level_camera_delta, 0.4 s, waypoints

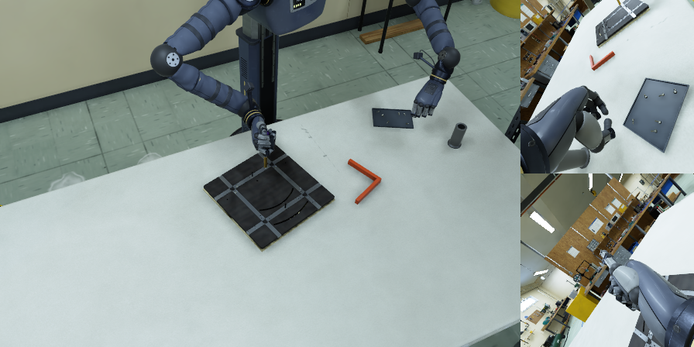R 71 1128 1072, 87 -6 -49, -50 -7 -87, 0, tips 65 95 80, 22 33 64, 5 30 59, -12 26 53, -28 40 72. L 568 1294 1361, 0 100 0, 61 0 79, 1, tips 18 -35 106, 18 -59 108, 6 -43 74, -10 -40 66, -21 -39 59. Base. Camera 1369, 0 77 64, 100 0 0

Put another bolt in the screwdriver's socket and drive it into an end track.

R376495439488527502500t499501500i500500498m500502500r501501498l500500497 L500500500500500500500t500500500i501500500m500500500r500500500l500500500
